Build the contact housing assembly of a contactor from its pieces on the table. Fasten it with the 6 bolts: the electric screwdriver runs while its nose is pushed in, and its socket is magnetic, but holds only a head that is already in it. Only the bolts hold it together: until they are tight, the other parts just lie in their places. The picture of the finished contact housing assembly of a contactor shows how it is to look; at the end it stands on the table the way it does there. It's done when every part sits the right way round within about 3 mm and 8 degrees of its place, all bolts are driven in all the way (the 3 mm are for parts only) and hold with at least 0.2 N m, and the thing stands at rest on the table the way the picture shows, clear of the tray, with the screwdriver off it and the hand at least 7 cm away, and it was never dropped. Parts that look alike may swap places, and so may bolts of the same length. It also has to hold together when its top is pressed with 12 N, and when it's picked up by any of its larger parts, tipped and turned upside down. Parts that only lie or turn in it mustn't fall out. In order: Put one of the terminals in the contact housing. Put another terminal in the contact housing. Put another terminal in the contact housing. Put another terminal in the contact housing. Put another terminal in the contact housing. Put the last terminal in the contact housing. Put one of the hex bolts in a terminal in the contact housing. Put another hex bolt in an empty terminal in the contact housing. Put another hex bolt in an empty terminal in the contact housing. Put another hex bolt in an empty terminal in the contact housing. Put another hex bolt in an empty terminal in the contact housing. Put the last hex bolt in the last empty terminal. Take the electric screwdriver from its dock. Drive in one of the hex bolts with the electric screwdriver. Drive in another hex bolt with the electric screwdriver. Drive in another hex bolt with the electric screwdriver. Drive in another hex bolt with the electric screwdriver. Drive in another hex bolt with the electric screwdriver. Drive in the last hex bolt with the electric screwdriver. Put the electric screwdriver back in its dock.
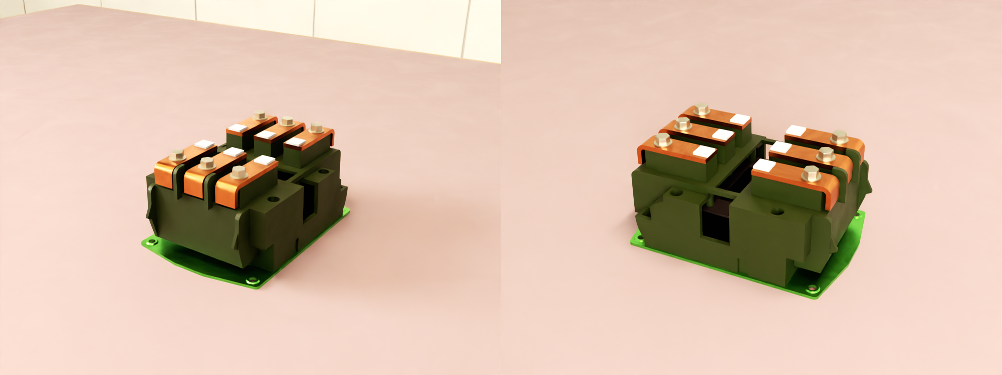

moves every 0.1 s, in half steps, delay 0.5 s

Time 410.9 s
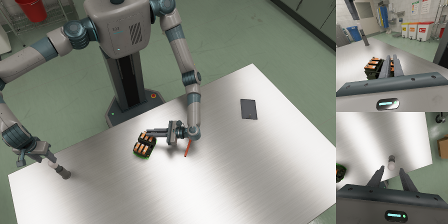C558 R361764347500600501400500502056e307699414 L471800401404526512512499599011e535773478

L501500503
hold
L501500503
L501500503
hold
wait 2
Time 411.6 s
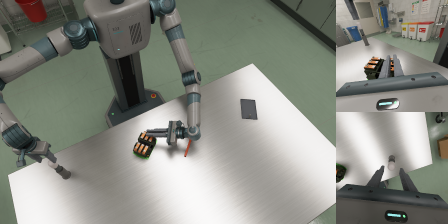C558 R361764347500600501400500502056e307699414 L471801401404526512512499599011e535773478

hold
hold
hold
hold
Le442522493
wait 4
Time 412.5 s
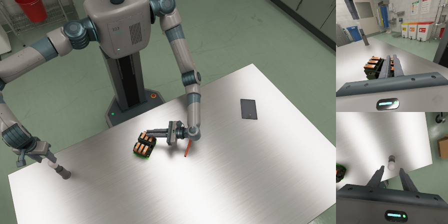C558 R361764347500600501400500502056e307699414 L471801401404526512512499599011e535773478

hold
hold
hold
hold
hold
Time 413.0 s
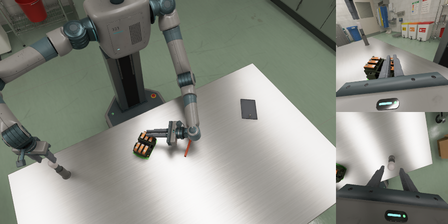C558 R361765347500600501400500502056e307699414 L471801401404526512512499599011e528776478

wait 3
L501500503
hold
hold
L501500503
hold
L501500503
L501500503
hold
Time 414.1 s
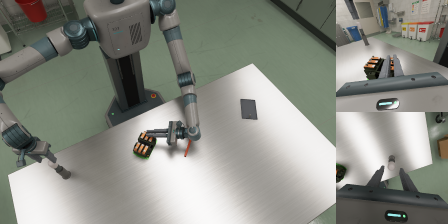C558 R361764347500600501400500502056e307699414 L471801401404526512512499599011e528776478

hold
L499500502
hold
hold
L501500503
hold
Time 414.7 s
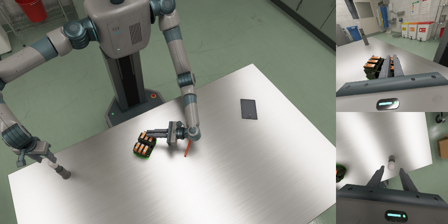C558 R361764347500600501400500502056e307699414 L471802401404526512512499599011e528776478

hold
L500500504
hold
L501500503
hold
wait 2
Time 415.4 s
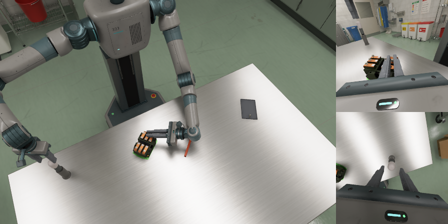C558 R361764347500600501400500502056e307699414 L471802401404526512512499599011e528776478

hold
hold
Le477506492
hold
hold
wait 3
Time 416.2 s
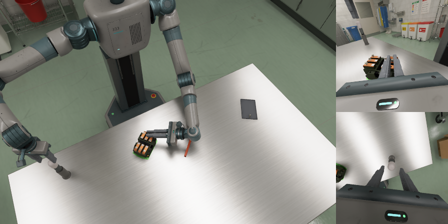C558 R361764347500600501400500502056e307699414 L471803401404526512512499599011e527776477

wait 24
L501498503498500499514
L501498503498500499506
hold
hold
hold
hold
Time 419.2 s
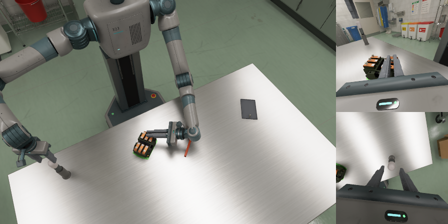C558 R361764347500600501400500502056e307699414 L471803401404526512512499599011e525777477

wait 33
L503494504
L507478504
L519462503
L536452506495502497500e537484500
L555456512488506493500e558476502
L582476522475510487500e586466510
L605496530465514481500
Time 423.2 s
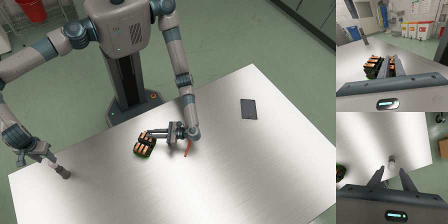C558 R361764347500600501400500502056e307699414 L471802401404526512512500599017e526777478

L621508537461516476500e601460528
L626510541459518475500e598460533
L627514542459520475500
L628518545459522475500e587458541
L631520544462522474500e585452540
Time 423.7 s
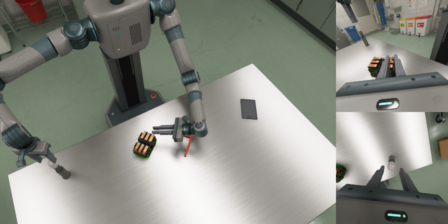C558 R361764347500600501400500502056e307699414 L484795404407535513517511598017e539773480

L635518542462524474500
L635518540464526474500
L634518539464526474500
L630516537465528472500
L628514536467530473500
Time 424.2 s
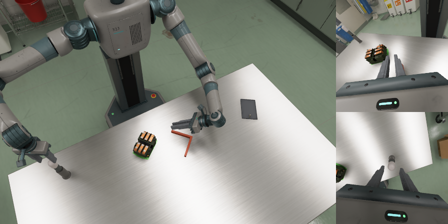C558 R361764347500600501400500502056e307699414 L513799412418556511536535586017e560764490

L625512534468532471500
L622514535470532472500
L624512536471534473500
L629512539472534471500
L632510538475536470500
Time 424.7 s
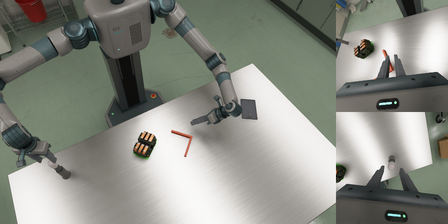C558 R361764347500600501400500502056e307699414 L542803420433574509560547565017e573756499

L631512540475536470500
L629514539478538470500
L631518540480538471500
L631516540482538470500e528466531
L633514541484538471500
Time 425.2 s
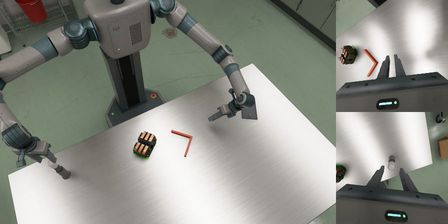C558 R361764347500600501400500502056e307699414 L570806428452588506583543536017e582749507

L629510539485540469500
L628508536486540467500
L630510537486540467500
L625514534489538471500
L599526527492530477500
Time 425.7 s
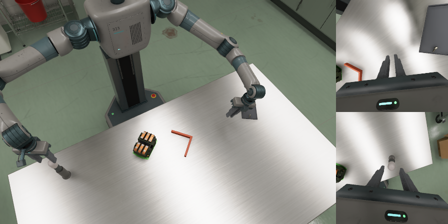C558 R361764347500600501400500502056e307699414 L599810436474596503596526504017e588742515

L564534517495520484500
L531528510
hold
hold
L499498502498500499500
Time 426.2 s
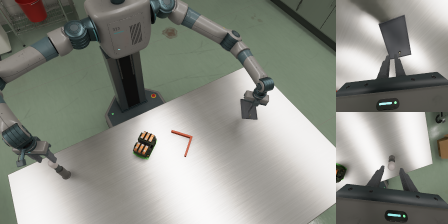C558 R361764347500600501400500502056e307699414 L627813443495600498596504474017e591738520

hold
hold
hold
hold
hold
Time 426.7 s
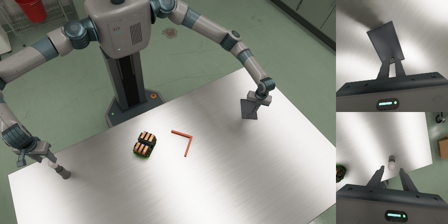C558 R361764347500600501400500502056e307699414 L631816444499600497595500469017e591739521

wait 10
L499504502
L500508500
L502514501
L502514501
L502514501
L500510500
L499510502
L499508502
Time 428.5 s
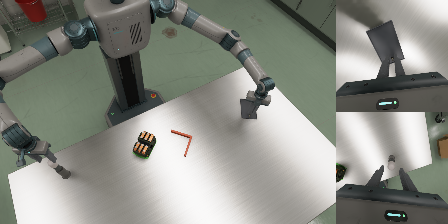C558 R361764347500600501400500502056e307699414 L630817444499600497595500469017e591739521

L499508502
hold
L499502502
L499500502500500500483
hold
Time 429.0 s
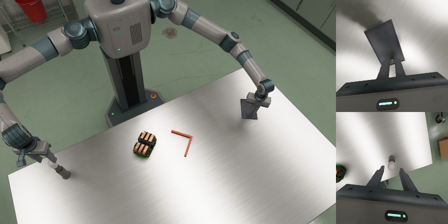C558 R361764347500600501400500502056e307699414 L631820444499600497595500469017e590740520

hold
hold
hold
hold
hold
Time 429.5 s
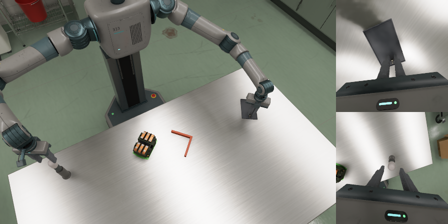C558 R361764347500600501400500502056e307699414 L631822444499600497595500469011e590741519

hold
hold
hold
Le481532489
hold
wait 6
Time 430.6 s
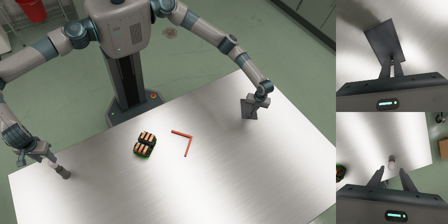C558 R361764347500600501400500502056e307699414 L631822444499600497595500469011e588745519

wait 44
L499488502
L499474502
L491454500501498503500
L477442496502492505500
L445446488504482514500
L410464478506470522500
L382480470507462529500
L369486465510458533500
